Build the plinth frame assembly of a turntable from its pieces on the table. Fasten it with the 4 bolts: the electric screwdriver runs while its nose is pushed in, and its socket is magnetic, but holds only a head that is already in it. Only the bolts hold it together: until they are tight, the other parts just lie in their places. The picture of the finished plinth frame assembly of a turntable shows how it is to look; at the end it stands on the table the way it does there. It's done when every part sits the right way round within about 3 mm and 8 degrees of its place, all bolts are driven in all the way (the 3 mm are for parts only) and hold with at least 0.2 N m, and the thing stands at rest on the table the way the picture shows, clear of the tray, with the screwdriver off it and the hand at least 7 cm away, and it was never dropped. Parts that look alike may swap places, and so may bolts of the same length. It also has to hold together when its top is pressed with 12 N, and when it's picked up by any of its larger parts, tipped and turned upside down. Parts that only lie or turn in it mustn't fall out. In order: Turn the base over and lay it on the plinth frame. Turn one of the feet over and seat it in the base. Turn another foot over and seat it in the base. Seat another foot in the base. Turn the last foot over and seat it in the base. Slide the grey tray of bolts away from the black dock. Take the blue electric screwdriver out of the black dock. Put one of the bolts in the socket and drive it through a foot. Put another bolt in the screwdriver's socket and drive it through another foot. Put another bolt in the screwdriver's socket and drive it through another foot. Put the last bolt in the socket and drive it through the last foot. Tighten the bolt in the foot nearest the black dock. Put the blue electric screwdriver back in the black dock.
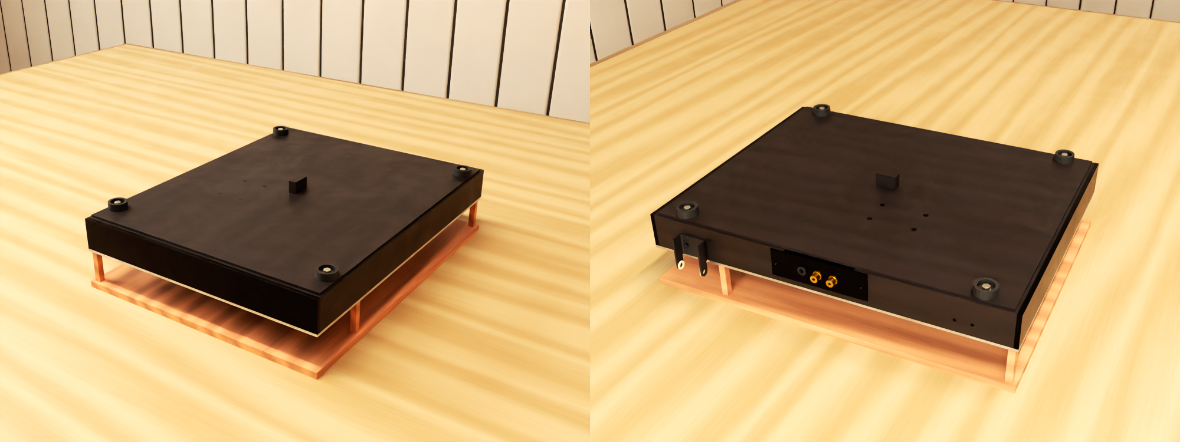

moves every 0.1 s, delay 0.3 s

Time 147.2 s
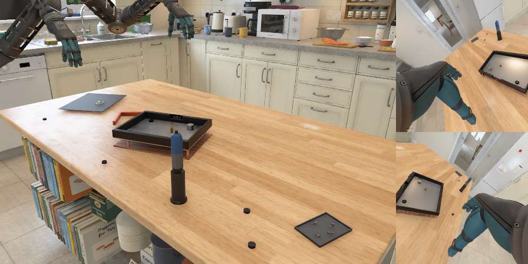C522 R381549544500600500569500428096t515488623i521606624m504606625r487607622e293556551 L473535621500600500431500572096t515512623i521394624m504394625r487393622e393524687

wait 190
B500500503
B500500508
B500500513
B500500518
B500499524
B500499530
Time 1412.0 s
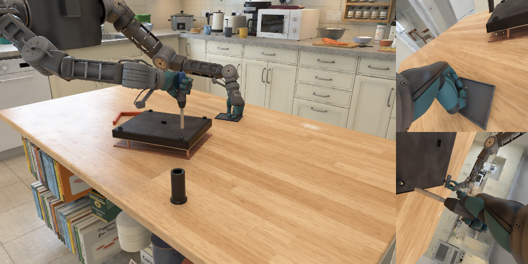C522 R495569509595532498501503600000t565596578i521533576m505529562r489531564e369540519 L534628607488599493462501592001t518465605i518441607m507456568r490459561e452567668

L505488501i500500501m500501504r500501504
L505488501m499500504r500501504
L504490501
L503494501m500499502
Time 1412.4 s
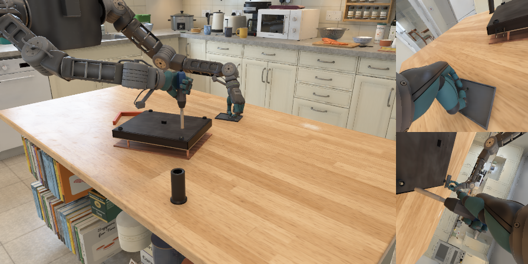C522 R494569509595532498501503600000t565596578i521533576m505529562r489531564e369540519 L534625607488599493462501592002t518466606i518440608m507457570r490459563e452567668

hold
Lm500500501
L500500500
hold
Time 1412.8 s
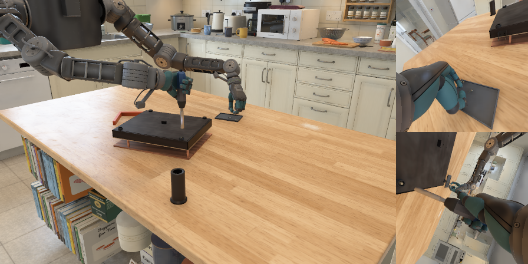C522 R495569509595532498501503600000t565596578i521533576m505529562r489531564e369540519 L536622607488599493462501592002t518466606i518440608m506456574r490460566e454565669

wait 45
L501499500
L502498500500501500500
L503496500500502500500
L504496501500503500500
L505497501500503500500
L504500500500503500500
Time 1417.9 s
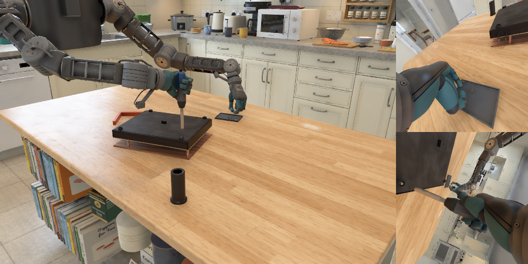C522 R494569509595532498501503600000t565596578i521533576m505529562r489531564e369540519 L536621607488599494463501593002t518466606i518441608m506457574r490460566e454565668

L503501499500503500500
L502502499
L502502500500501500500
hold
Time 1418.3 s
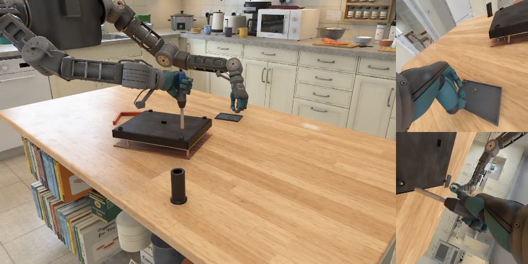C522 R495569509595532498501503600000t565596578i521533576m505529562r489531564e369540519 L538621608487599494467501594002t518466606i518441608m506457574r490460566e456563667

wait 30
L499501500
L498502499
L497502499499501500500
L496502498
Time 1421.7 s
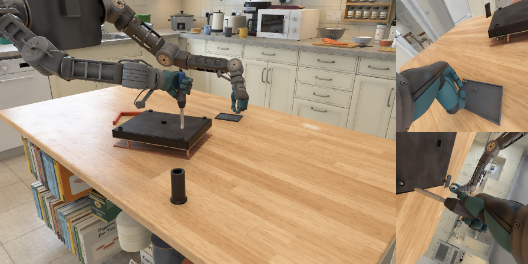C522 R495569509595532498501503600000t565596578i521533576m505529562r489531564e369540519 L538621608487599494468501595002t518466606i518441608m506457574r490460566e457562665

L496503498
L495503499
L495503499
L496503499
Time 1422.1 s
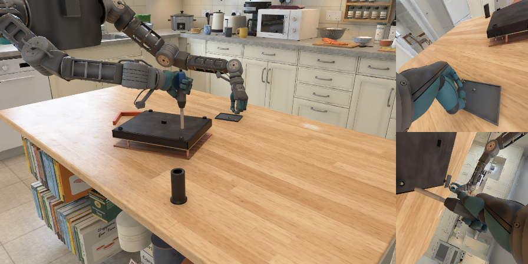C522 R495569509595532498501503600000t565596578i521533576m505529562r489531564e369540519 L537622607487599494469502595002t518466606i518441608m506457574r490460566e456563666

L496504498499501500500
L496504497
L496504497
L497503497
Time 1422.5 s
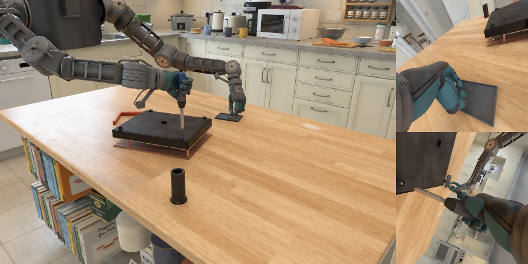C522 R494569509595532498501503600000t565596578i521533576m505529562r489531564e369540519 L535623607487599494469502595002t518466606i518441608m506457574r490460566e455564667

L497503498
L497503499
L498503500
L499503500
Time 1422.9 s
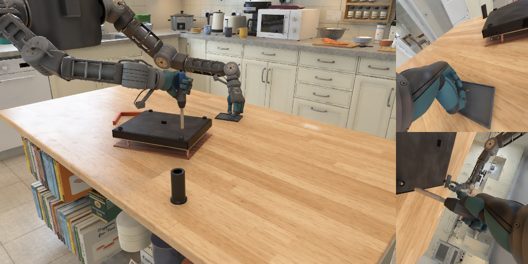C522 R494569509595532498501503600000t565596578i521533576m505529562r489531564e369540519 L534625606487599493470503595002t518466606i518441608m506457574r490460566e454565667

L500504500
L500504500
L500503500500501499500
L501502500
